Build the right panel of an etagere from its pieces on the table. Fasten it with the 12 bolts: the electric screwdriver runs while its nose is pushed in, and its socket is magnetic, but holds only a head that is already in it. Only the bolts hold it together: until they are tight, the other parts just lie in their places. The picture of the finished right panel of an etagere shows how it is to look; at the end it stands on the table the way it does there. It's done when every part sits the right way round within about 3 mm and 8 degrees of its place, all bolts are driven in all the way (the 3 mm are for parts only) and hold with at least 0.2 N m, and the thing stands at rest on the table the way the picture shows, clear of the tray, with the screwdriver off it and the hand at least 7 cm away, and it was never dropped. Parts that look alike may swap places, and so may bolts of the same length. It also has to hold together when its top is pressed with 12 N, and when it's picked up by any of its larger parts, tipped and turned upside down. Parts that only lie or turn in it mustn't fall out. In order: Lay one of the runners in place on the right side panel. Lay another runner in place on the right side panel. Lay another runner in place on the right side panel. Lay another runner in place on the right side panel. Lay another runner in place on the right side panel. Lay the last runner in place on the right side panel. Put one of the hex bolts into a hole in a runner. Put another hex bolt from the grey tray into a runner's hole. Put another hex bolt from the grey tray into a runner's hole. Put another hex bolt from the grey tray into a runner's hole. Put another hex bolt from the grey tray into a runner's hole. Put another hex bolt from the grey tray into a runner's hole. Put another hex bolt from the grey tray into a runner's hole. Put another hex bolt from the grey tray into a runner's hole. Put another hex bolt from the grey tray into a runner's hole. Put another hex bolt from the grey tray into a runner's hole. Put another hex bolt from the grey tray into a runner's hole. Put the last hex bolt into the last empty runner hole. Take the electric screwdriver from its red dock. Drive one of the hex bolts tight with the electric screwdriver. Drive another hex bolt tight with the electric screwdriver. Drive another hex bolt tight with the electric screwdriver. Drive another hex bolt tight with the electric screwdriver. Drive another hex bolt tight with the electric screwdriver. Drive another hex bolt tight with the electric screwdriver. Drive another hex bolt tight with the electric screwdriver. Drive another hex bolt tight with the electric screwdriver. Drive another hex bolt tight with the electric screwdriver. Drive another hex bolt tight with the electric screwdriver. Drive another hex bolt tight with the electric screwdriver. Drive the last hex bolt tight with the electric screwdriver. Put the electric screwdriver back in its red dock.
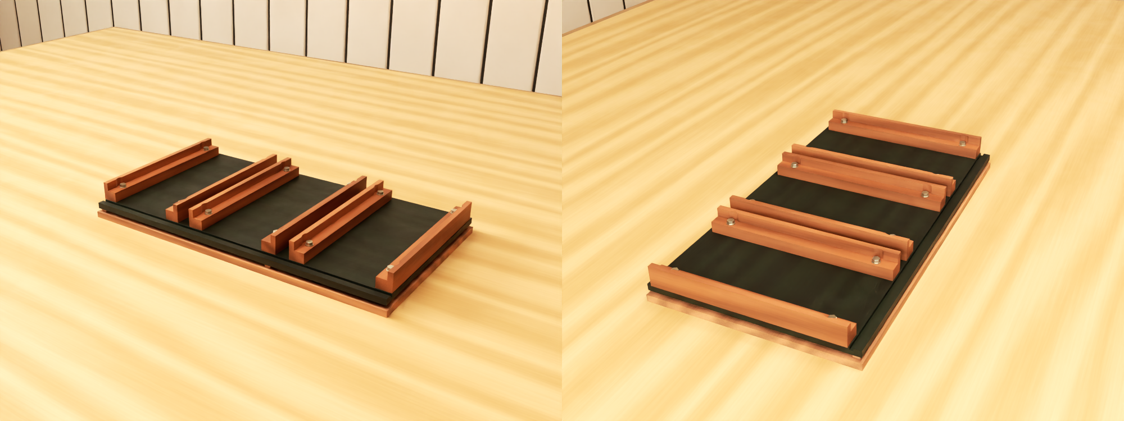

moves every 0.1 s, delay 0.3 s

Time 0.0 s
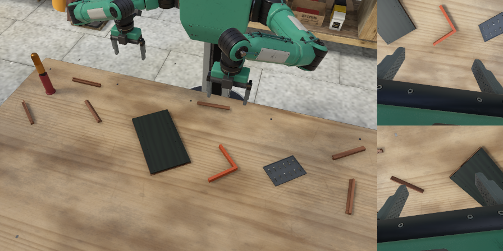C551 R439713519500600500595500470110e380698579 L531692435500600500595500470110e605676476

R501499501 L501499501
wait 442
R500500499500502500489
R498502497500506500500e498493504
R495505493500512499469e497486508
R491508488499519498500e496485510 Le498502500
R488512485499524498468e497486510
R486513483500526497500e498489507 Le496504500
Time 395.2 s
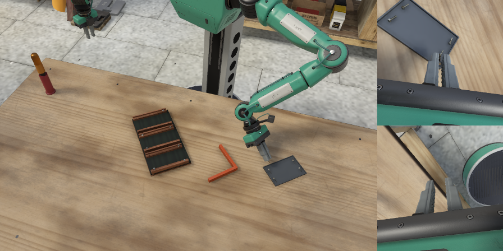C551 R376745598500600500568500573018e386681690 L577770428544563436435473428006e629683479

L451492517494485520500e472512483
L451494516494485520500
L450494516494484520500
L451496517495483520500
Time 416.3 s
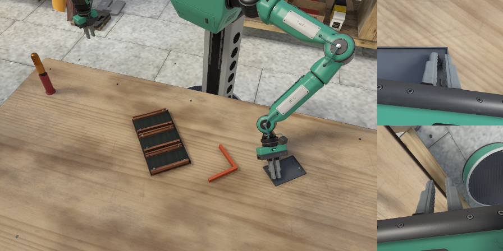C551 R376745598500600500568500573018e386680690 L586778410518564425403500478010e635679484

hold
L500500500500500500497
hold
L501500501500500500497
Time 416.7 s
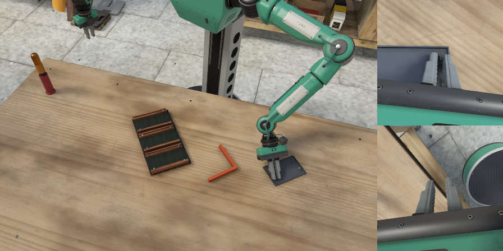C551 R376745598500600500568500573018e386680690 L586779410518564425403500477010e635679484

hold
hold
L501500501500500500506
hold
hold
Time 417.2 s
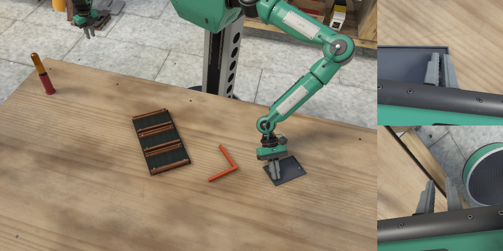C551 R376745598500600500568500573018e386680690 L586779410518564425403500477006e635679484

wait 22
L501498500
L500493500
L496487501501500501500
L487482504504499503500
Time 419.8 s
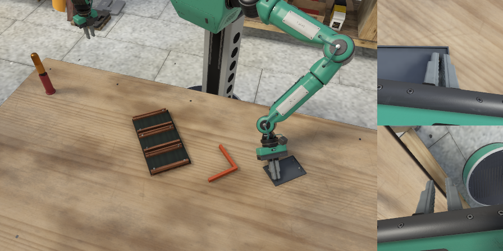C551 R376745598500600500568500573018e386680690 L586779410518564425403500477006e635679484

L476481506507499505500
L462484508510499508500
L454487508512499510500
L450490509513499510500
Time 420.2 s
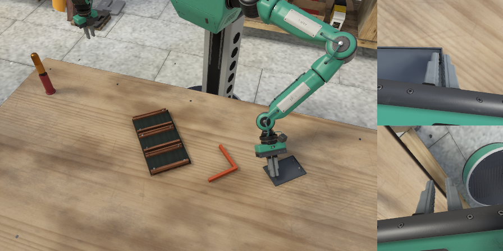C551 R376745598500600500568500573018e386680690 L582773411516568428403498477006e636678485

L448491511514498510500
L447491511515498511500e479504482
L447491511515498511500
L449492510514498510500
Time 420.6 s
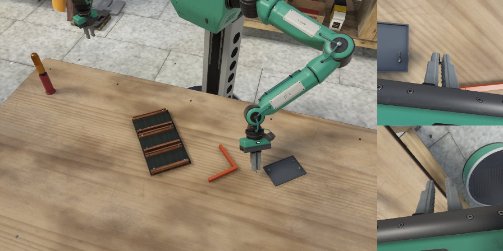C551 R376745598500600500568500573018e386680690 L562769415507581442404489474006e633678482

L449495511515498510500
L447496511515498510500e468504480
L444496511515498510500
L445495512515498509500
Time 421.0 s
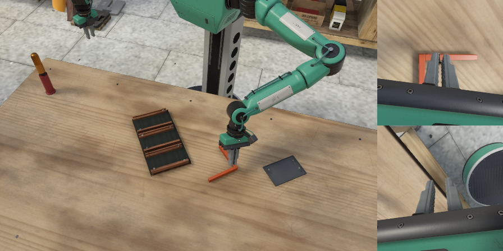C551 R376745598500600500568500573018e386681690 L539766419495592461407482467006e624681475

L446494513516497509500
L446494513516497509500
L447496512515498509500e463508486
L447498511516498509500
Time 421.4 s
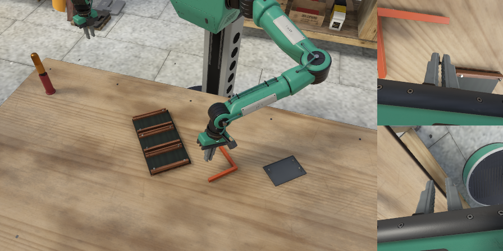C551 R376745598500600500568500573018e386680690 L515764424483597484412478459006e610683467

L448498510516497509500
L448500511516497509500
L448503512516498508500
L450504511515498507500e455517498
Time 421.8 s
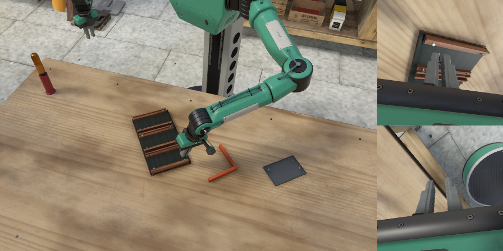C551 R376745598500600500568500573018e386682690 L494763429472596503416477451006e594687461

L454505509514498507500
L464507507511498506500
L477510505508499504500
L489511502
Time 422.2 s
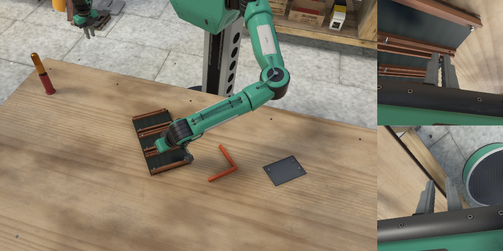C551 R376745598500600500568500573018e386681690 L472764433461589525420481443006e575694459

L498510501
hold
hold
L501499500
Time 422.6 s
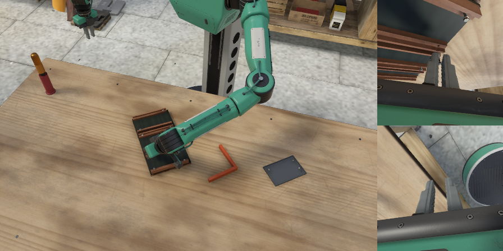C551 R376745598500600500568500573018e386681690 L460769435456582535422484440006e564701460

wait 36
L500500501
L500502501
L500504501
L501504500
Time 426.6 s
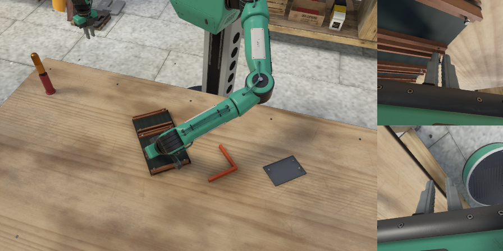C551 R376745598500600500568500573018e386681690 L460770435456583535422483440006e564702461

L501503500
L501502500
L501502500
hold
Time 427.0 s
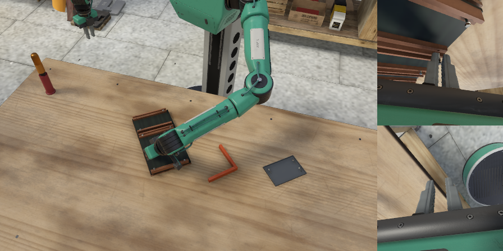C551 R376745598500600500568500573018e386681690 L460771436456583535422483440006e563702461

L501502501
L501502501
L501502501
hold
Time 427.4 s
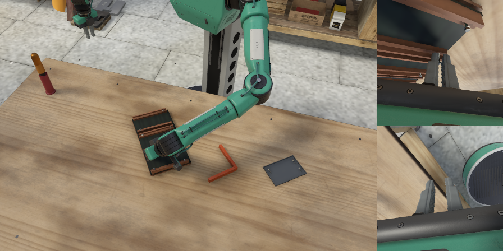C551 R376745598500600500568500573018e386681690 L460772435456583535422483440006e562703461

hold
hold
hold
hold
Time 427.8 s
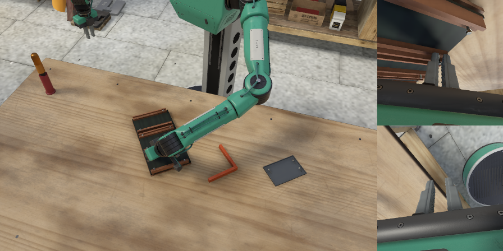C551 R376745598500600500568500573018e386681690 L460774435456583535422483440006e562704461

hold
hold
hold
hold
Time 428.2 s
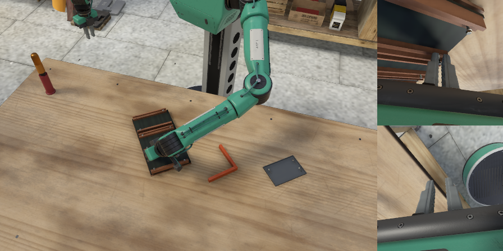C551 R376745598500600500568500573018e386681690 L460774435456583535422483440006e562704461

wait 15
L501499500500500500514
L501499500500500500507
hold
hold
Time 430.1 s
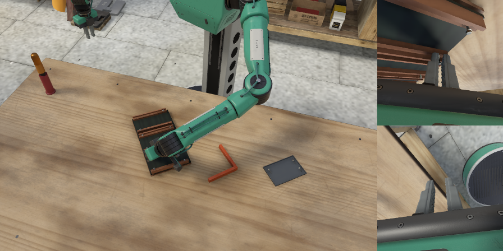C551 R376745598500600500568500573018e386681690 L460774435456583535422483440006e562704461

hold
L501497501
L501493501
L505487500499500500500e504490497
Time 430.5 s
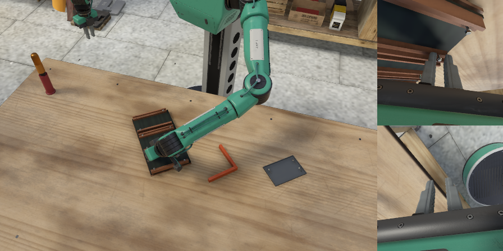C551 R376745598500600500568500573018e386681690 L460773435456583535422484440013e562704461

L512481499498500498505
L524480498495499496500
L537484498493499494500
L548490498491500492500
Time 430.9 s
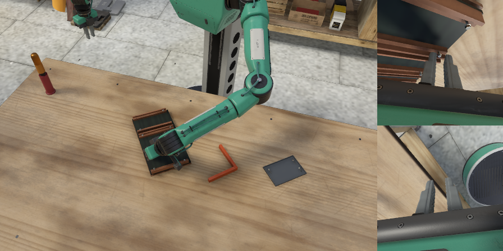C551 R376745598500600500568500573018e386681690 L460771436456583535422483440013e564702461

L554495497490500491500
L555496496489500491500e539481503
L555494495489500490505
L555494496489500490500
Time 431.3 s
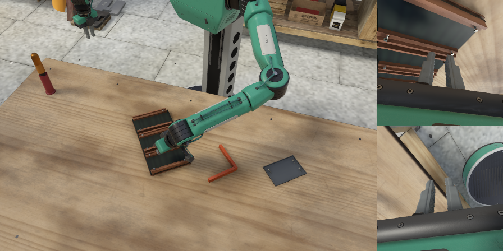C551 R376745598500600500568500573018e386681690 L472765434461588527421484440018e577694459

L554496497489500490497
L555497496489500490500
L556498495489500490500
L557500495489499490500
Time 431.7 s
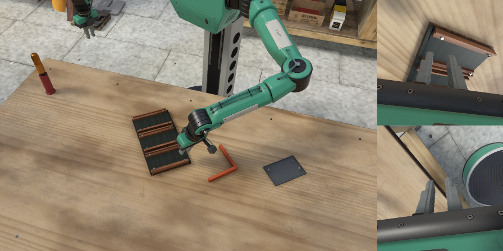C551 R376745598500600500568500573018e386680690 L498763432476597509419485443023e595686461

L555501495489499490500
L555501495489500490500
L555501495489500490500
L554501495489500490500
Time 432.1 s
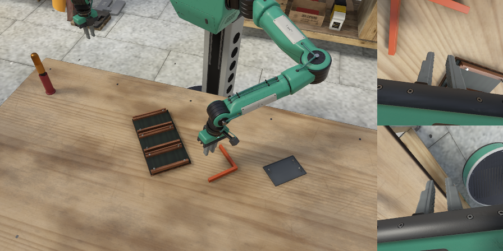C551 R376745598500600500568500573018e386681690 L519762430488599494418487445020e611682467

L555501496488500490500
L555501497488499490500
L555500498489499490500
L556501498489500490500
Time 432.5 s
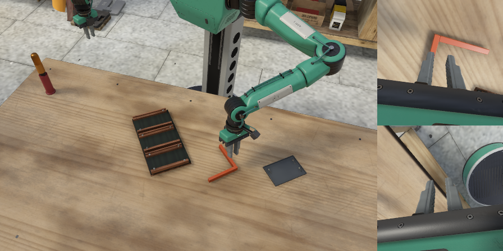C551 R376745598500600500568500573018e386681690 L543763428503597478416490446020e624679475

L555502497489500490500
L555504497489499490500
L553505496489499491500
L554505496489499491500e515496518
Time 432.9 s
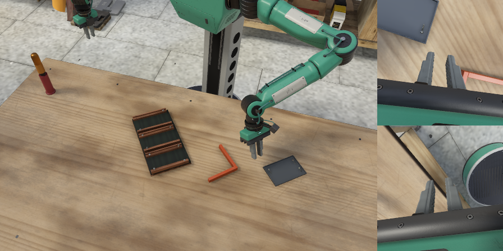C551 R376745598500600500568500573018e386681690 L570763426519589459415494447020e636676485

L554506496489500490500
L550507496489500491500
L544507496490499492500
L532510498493499494500
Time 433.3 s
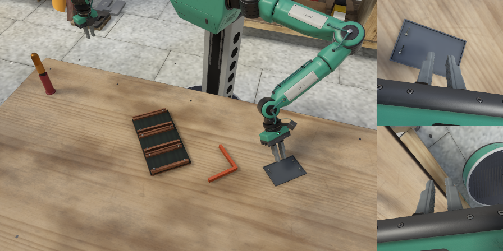C551 R376745598500600500568500573018e386681690 L593766424531578446415497447020e644672493

L519511499496500496500
L509508500
L503503500
hold
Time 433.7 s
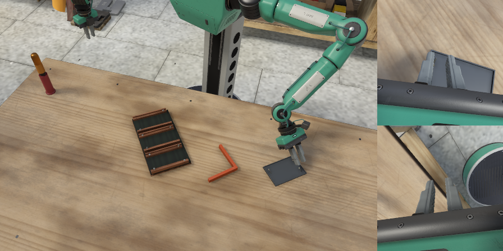C551 R376745598500600500568500573018e386682690 L612770422540566436415500447020e646671496

hold
hold
hold
hold
hold
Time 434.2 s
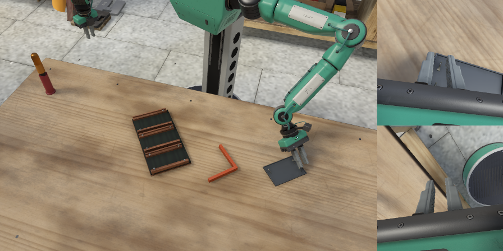C551 R376745598500600500568500573018e386682690 L614772421541564435415500447020e646671496

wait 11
L500500501500500500496
L499503501500501500500
L498507501
L498511501500502500500
L498512501500503500500
L499509501
L499505501500501500496
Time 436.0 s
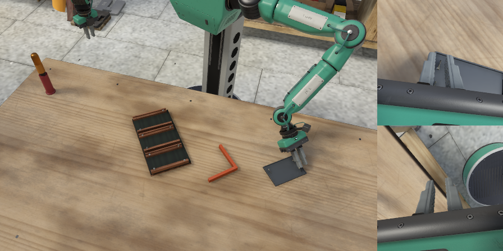C551 R376745598500600500568500573018e386682690 L614774421540564435415501448016e645672495

hold
L499499500500500500497
L498499500
L498500500
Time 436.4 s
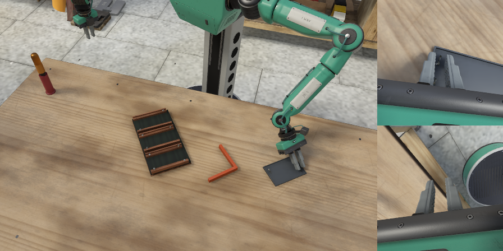C551 R376745598500600500568500573018e386682690 L613778421538564434413501451013e644674493

hold
L500501501
L500502501
L500502501
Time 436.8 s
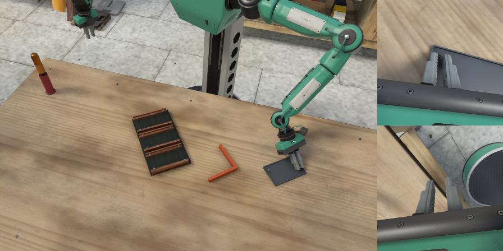C551 R376745598500600500568500573018e386682690 L612778421538564434413501451010e643674492

hold
hold
L501500500500500500497
hold
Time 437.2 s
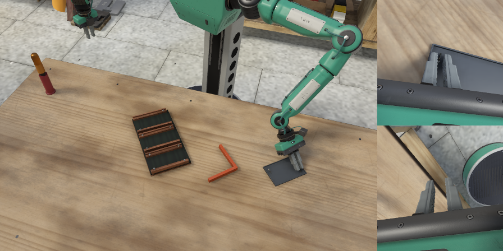C551 R376745598500600500568500573018e386682690 L612779421538564434413501450010e643674492

hold
hold
L500500501500500500497
hold
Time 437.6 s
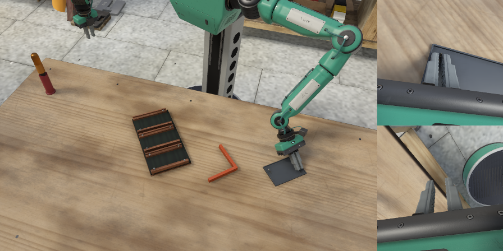C551 R376745598500600500568500573018e386682690 L612779421538564434413501450006e643675492

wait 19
L500497501500500501500
L500493501
L496487502499498503500
L488482504497495506500
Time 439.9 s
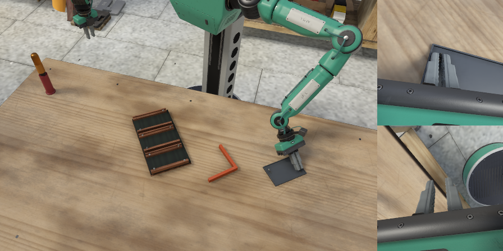C551 R376745598500600500568500573018e386682690 L612779421538564434413501450006e643675492

L477482506496491511500
L466485509494487517500
L458488511493484521500
L456490512493483522500
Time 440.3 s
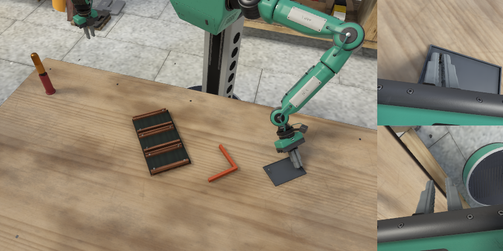C551 R376745598500600500568500573018e386682690 L609774422537565434415495448006e644673494

L455490512493483522500
L456491513493483522500
L457491513494482522500
L455493513495481523500
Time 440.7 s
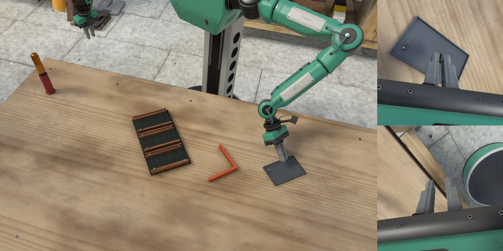C551 R376745598500600500568500573018e386682690 L592769426533569435434467432006e642674491

L455494512495481522500
L456496513495481522500
L457497514495481522500e478510481
L458497514496481521500
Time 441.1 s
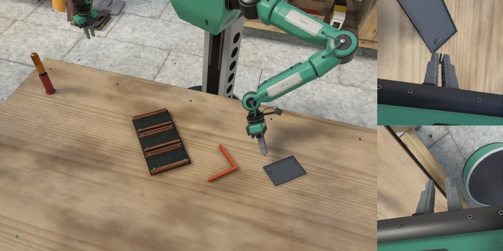C551 R376745598500600500568500573018e386682690 L573766432526573437469444423006e637678485

L457496512497481521500
L457497512497481521500
L456497512498480521500
L456497513498480522500
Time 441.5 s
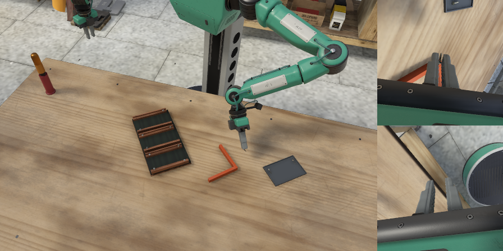C551 R376745598500600500568500573018e386682690 L554764438520576438512436425006e627683477

L456497513498480521500
L455498513499480521500
L455500513499480521500e466517488
L457501513500479521500
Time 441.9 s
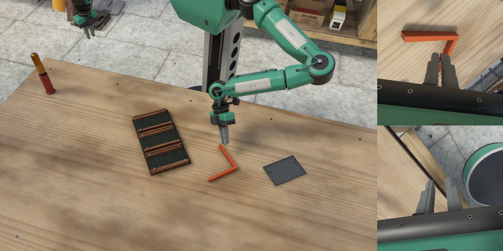C551 R376745598500600500568500573018e386682690 L534763443513579440553444437006e615690471

L456502513500479521500
L455503512501479520500
L455502511501479520500
L457502511501479520500e465521498
